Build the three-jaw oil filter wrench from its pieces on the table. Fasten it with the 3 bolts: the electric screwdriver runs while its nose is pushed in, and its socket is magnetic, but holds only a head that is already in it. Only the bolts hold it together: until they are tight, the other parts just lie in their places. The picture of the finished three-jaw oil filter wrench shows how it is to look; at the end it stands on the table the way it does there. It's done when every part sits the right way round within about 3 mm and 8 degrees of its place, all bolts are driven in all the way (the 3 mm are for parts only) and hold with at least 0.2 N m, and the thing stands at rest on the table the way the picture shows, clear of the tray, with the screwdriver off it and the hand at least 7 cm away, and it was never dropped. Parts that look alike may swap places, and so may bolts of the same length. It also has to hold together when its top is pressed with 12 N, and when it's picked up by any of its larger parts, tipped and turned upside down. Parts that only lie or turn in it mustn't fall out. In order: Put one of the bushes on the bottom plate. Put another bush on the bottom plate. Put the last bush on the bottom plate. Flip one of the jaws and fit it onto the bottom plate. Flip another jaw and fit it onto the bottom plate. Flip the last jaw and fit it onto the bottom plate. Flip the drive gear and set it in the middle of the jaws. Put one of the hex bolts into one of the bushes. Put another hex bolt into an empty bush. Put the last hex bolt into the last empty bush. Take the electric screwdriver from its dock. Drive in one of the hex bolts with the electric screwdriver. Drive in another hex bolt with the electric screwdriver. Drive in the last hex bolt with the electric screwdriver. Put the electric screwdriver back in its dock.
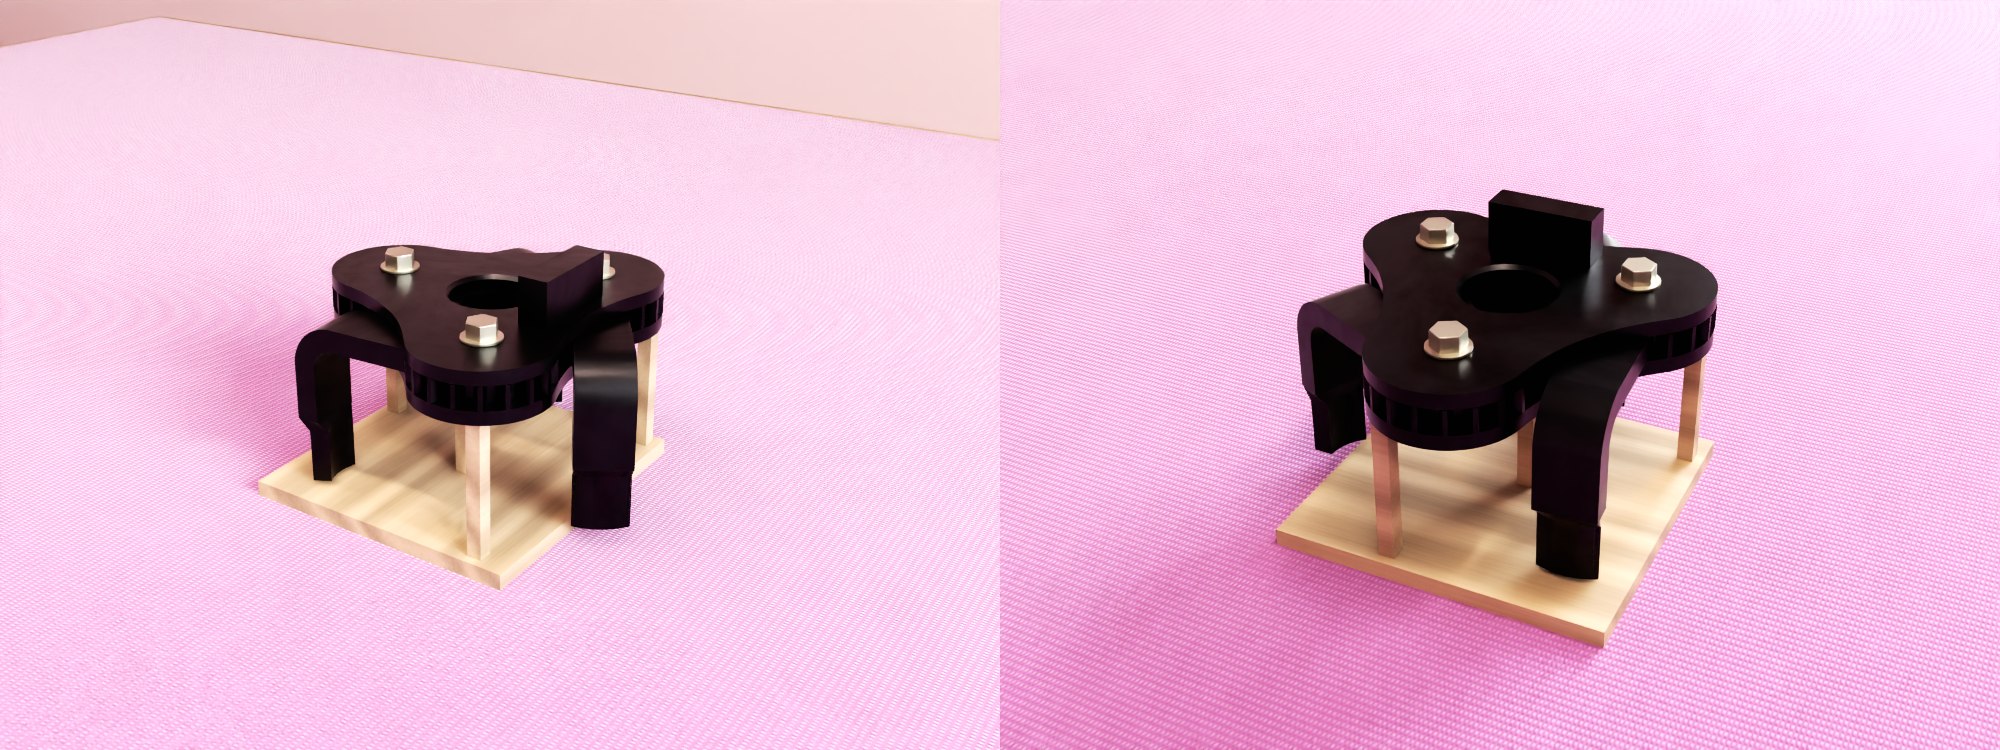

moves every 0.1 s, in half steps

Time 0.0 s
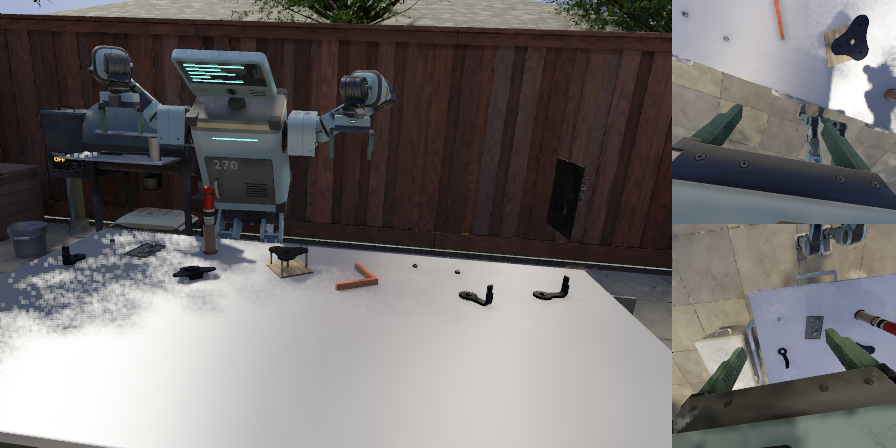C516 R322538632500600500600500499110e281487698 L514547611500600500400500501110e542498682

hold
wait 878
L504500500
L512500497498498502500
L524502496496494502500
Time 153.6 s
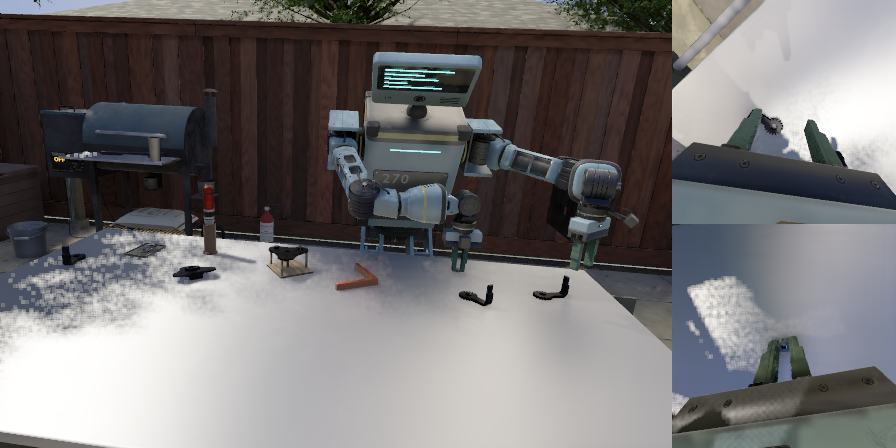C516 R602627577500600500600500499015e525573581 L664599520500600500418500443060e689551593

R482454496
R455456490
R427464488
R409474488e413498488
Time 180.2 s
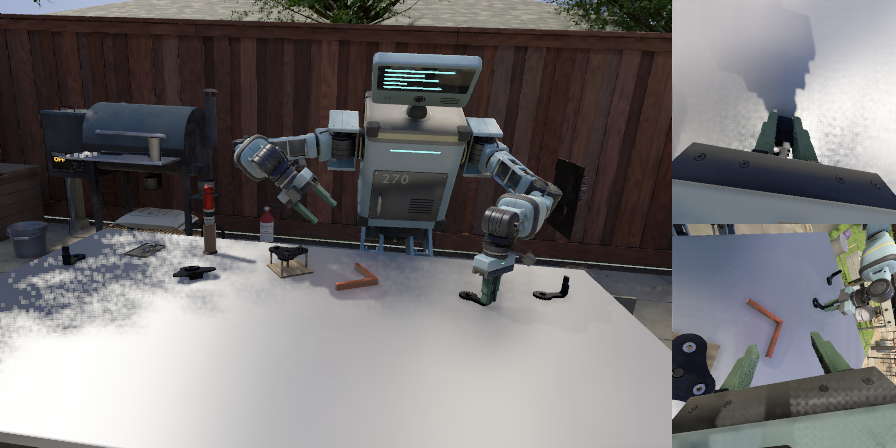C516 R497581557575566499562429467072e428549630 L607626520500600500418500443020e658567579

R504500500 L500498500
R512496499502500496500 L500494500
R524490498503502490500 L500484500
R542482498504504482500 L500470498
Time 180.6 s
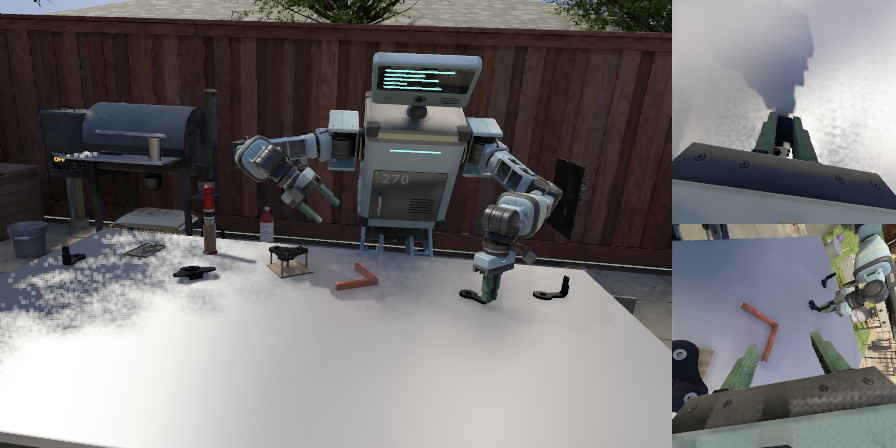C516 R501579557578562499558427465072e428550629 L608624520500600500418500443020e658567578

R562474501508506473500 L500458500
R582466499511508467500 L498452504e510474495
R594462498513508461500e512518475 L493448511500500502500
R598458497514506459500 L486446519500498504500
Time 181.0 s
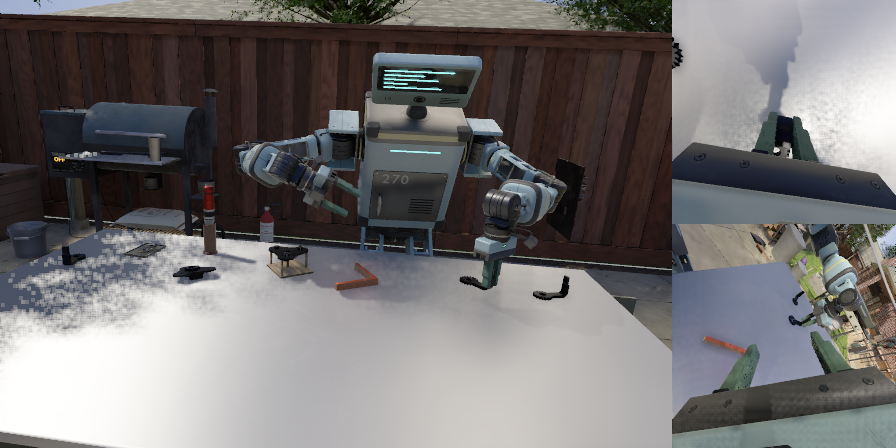C516 R519572556592540499536418456072e430553625 L607613522500600499418499443020e660562578

R598456497514506457500 L482450528501494514500
R598456497516506454500 L478460526503486532500
R598458499516504454500 L476470524506480546500
R594464498515502463500 L474470522507478552500
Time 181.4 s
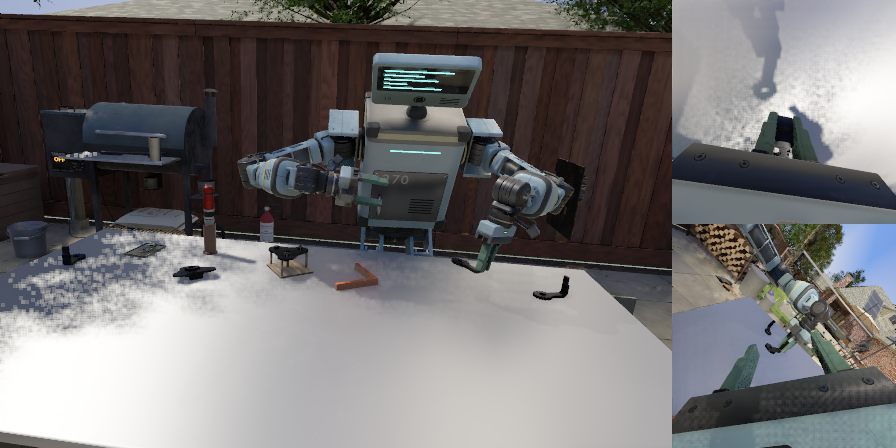C516 R541563556600509499507417445072e436562617 L602605527475597500428481434020e667564581

R586472498510500473500e538536458 L470466525509478553500
R572482500 L468464529511480555500
R556492499 L469462531513480555500
R536498499 L467462535515482555500e536536541
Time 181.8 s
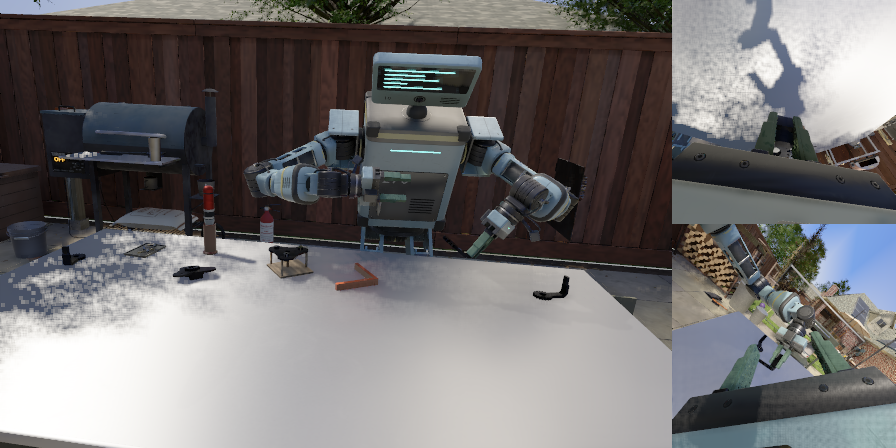C516 R555559556600501500500418443072e443568609 L595597533438579500451462421020e676571589

R520500500 L465458535517484555500
L467458535519484555500
L469458533519486553500
L473460531521488552500
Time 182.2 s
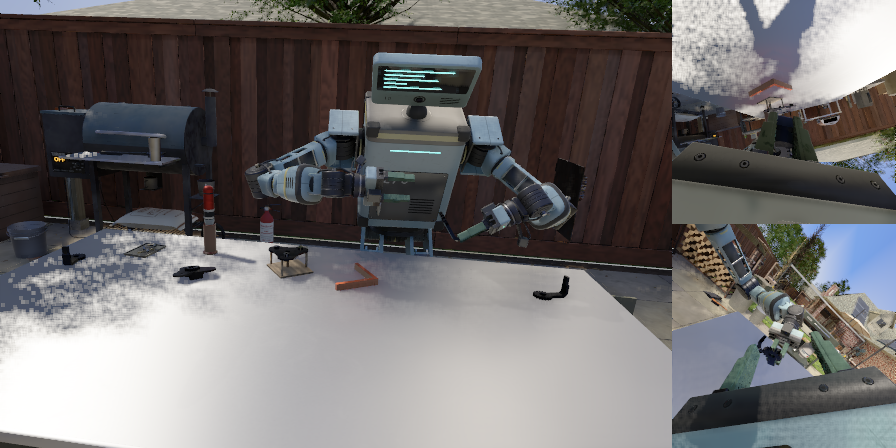C516 R557559556600501499500418443072e444568607 L588588541413549501477459412020e681580598

L472460529523490554500
L474462528523492554500
L476464526523496552500
L478466524520498544500
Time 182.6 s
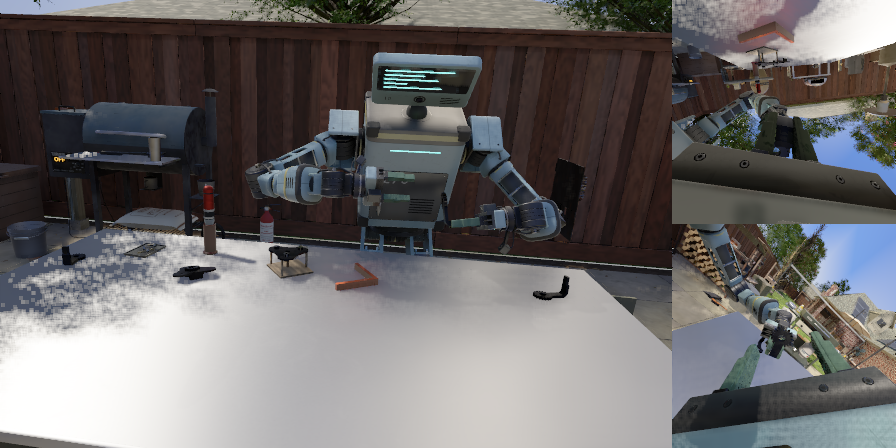C516 R557559556600501499500418443072e444568607 L583580546401511501495470405020e679592607

L472470525515498533500
L462474525506500518500
L456480522
L455488512
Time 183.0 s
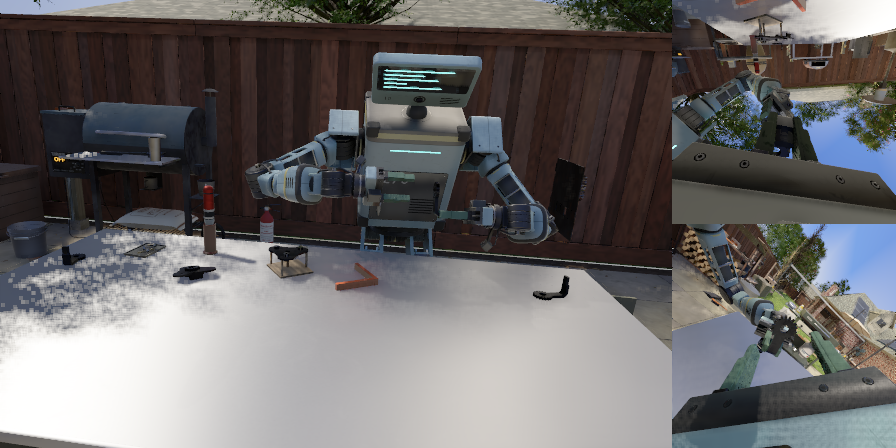C516 R557559556600501499500418443072e444568607 L575575551400500501499474404020e675597610

L464496505500500500500
L476500500
L488500499
L496500500
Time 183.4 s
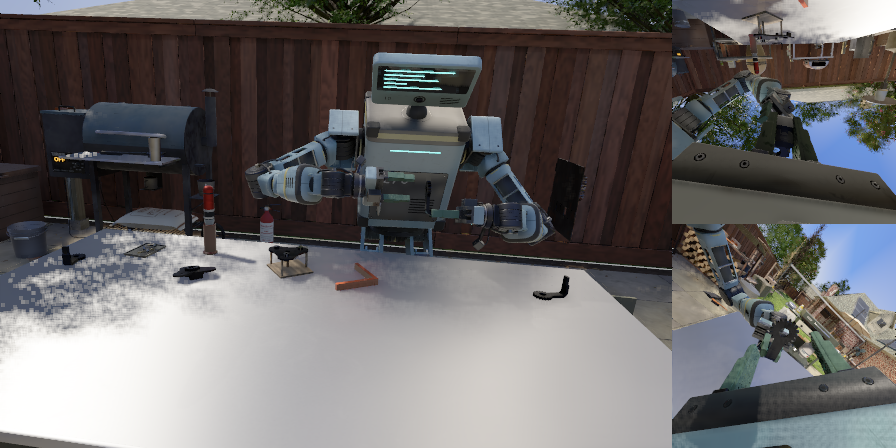C516 R557559556600501499500418443072e444568607 L570575551400500501499474403020e672598607

hold
hold
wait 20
R502500500500500498497
R506500501500500498507
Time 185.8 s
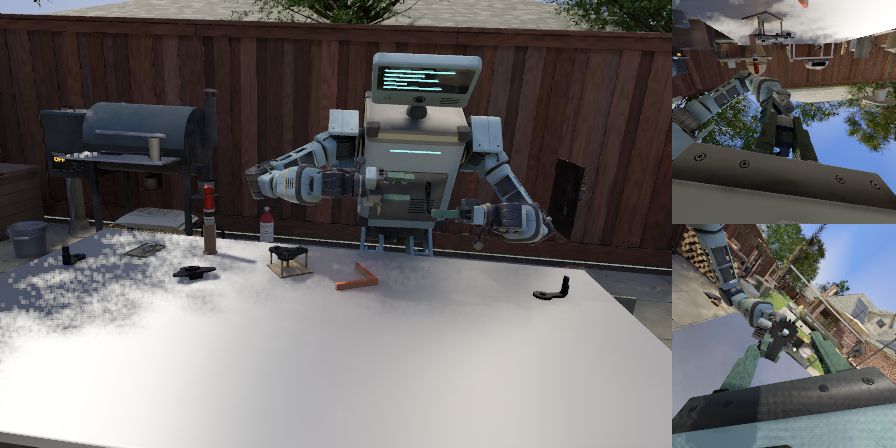C516 R557559556600500499500418443069e445568607 L570575551400500501499474403020e672598608

R514500501500500500490
R526500500500500500492
R538500501500502500496
R540502500
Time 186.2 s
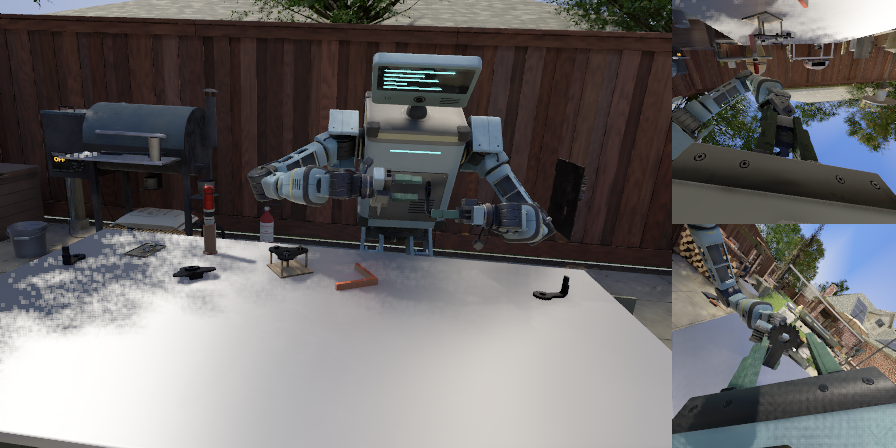C516 R563559556600500499499418443059e447569604 L570575551400500501499474403020e672598608

R534500501500500500500 L500498500
R526500500
R518500500
R512500499
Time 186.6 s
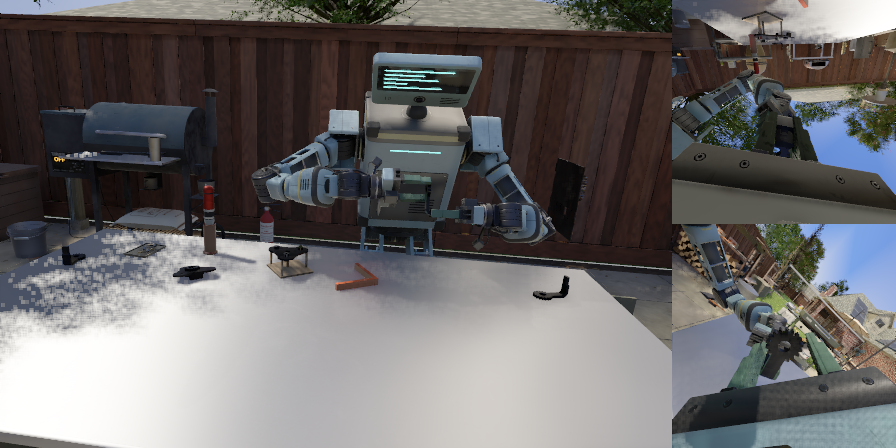C516 R569559556600500499499418443059e451570601 L570575551400500501499474403020e672598607

hold
hold
R498500500500500500460
R498500500500500500460
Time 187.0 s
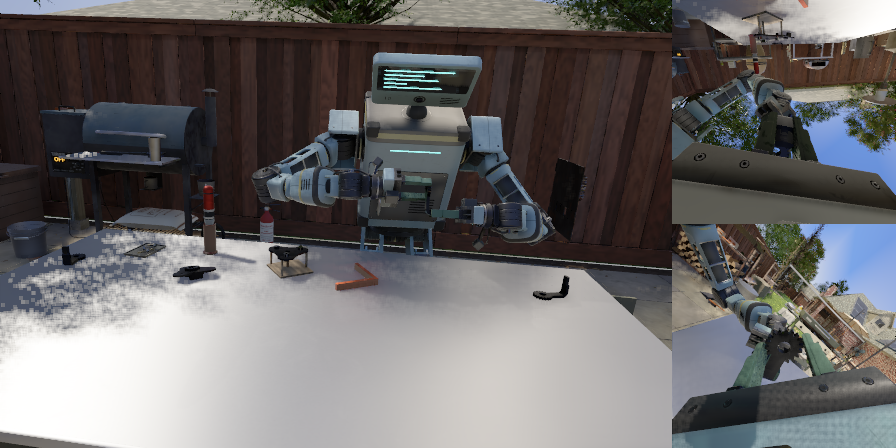C516 R569559555600500499499418443049e451570600 L570575551400500501499474403020e672598607

R500500500500500500490
R500500500500500500490
R500500500500500500490
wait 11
L500500500500500500515
L500500500500500500514
hold
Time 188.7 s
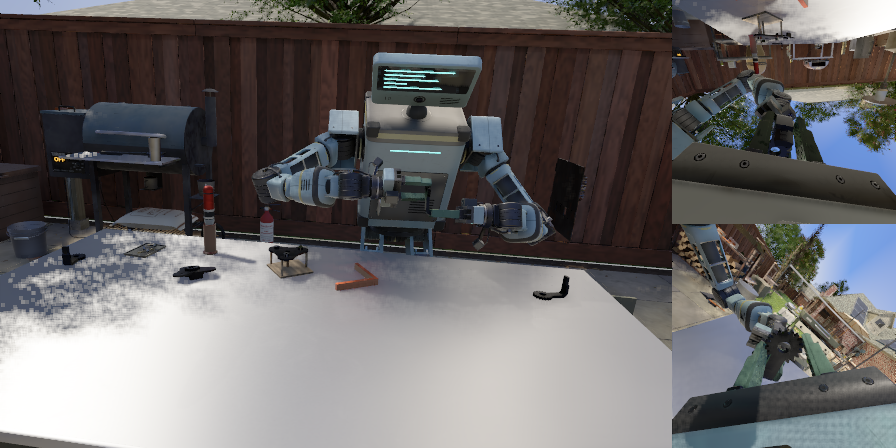C516 R569560555600500499499418443049e451570600 L570575551400500501499474403035e672597607

hold
hold
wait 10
L508500499
L522500500
